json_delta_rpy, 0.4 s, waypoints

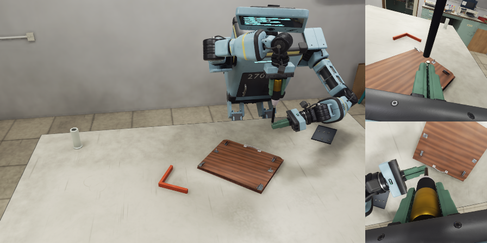R 554 -98 352, 1 0 -100, -2 -100 0, 35. L 548 -84 181, -1 -97 -23, -100 1 0, 2. Base. Camera 1791 -573 995, -85 6 -52, 8 100 -3

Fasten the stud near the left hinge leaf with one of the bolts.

{"right": {"position": {"x": -0.3, "y": -0.3, "z": 1.7}, "grip": 0.23}, "left": {"position": {"x": 2.6, "y": -0.3, "z": 2.2}, "rotation": {"roll": 0.2, "pitch": -0.2, "yaw": 0.0}, "grip": 0.00}, "base": {"forward": 0.1, "left": -0.2, "turn_left": 0.0}}
